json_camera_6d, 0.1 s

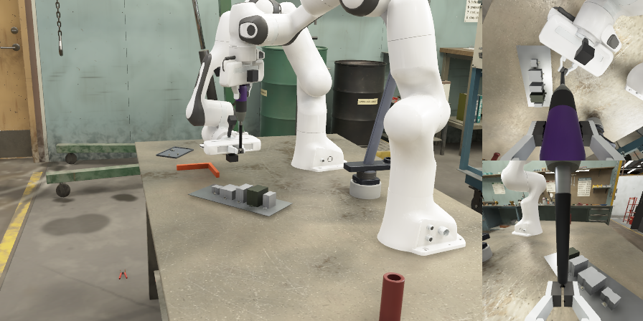R -6 -33 1800, 40 25 -88, -92 10 -39, 3. L 2 -216 1737, -1 96 28, 58 -22 78, 37. Camera 1346, 1 -96 -27
{"right": {"position": [-0.006, -0.033, 1.800], "rotation": [0.015, -0.962, -0.272, -0.915, 0.097, -0.391], "gripper": 0.003}, "left": {"position": [0.002, -0.216, 1.737], "rotation": [-0.814, -0.173, 0.554, 0.580, -0.218, 0.785], "gripper": 0.037}}

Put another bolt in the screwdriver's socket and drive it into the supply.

{"right": {"position": [-0.006, -0.034, 1.799], "rotation": [0.014, -0.963, -0.270, -0.915, 0.097, -0.391], "gripper": 0.006}, "left": {"position": [0.003, -0.215, 1.737], "rotation": [-0.814, -0.168, 0.556, 0.580, -0.216, 0.785], "gripper": 0.000}}
